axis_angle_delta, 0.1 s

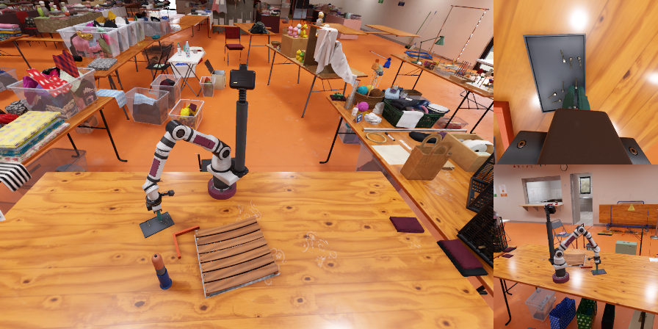R 373 -74 18, -5 -13 -99, -34 -93 14, 6. Camera 667 728 979, -61 -50 -62, -66 75 5

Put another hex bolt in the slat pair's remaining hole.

position: 0.0 0.5 1.2; rotation: 0.37 0.60 -0.71 1.4; gripper: 0.0
